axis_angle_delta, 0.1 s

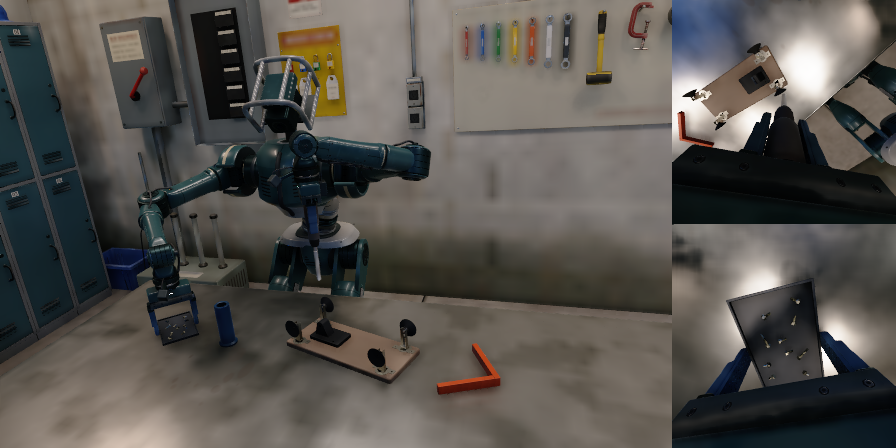R 547 -168 13, 0 -1 -100, 72 -69 0, 96. L 431 232 280, 0 0 -100, -86 -51 0, 36. Base. Camera 1489 745 677, -87 -37 -32, -36 93 -10

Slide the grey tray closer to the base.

right position: -0.1 0.0 0.0; rotation: 0.94 -0.35 0.00 0.5; gripper: 11.0
left position: 0.1 -0.4 0.0; rotation: -0.84 0.31 0.45 1.1; gripper: 0.0
base: 0.0 0.0 0.0
